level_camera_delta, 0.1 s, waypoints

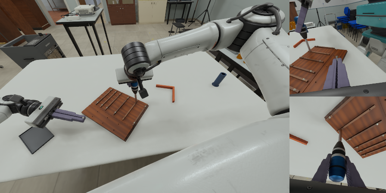R -55 341 371, -12 83 54, -98 0 -22, 37. L -289 405 206, 94 34 -8, -8 -2 -100, 2. Base. Head -20 50. Camera 503, 0 77 64, 100 0 0

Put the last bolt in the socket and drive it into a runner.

R501504501500500500490 L538494505500500480498 B500500500 E501501
